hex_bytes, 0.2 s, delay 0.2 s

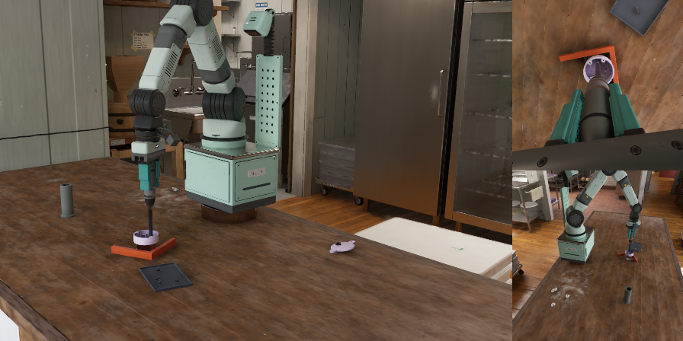R -284 397 1518, 0 100 -1, -37 -1 -93, 31. Camera 597, 0 23 97, 100 -1 0

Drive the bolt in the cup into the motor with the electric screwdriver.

7F57FC805800800800FFF
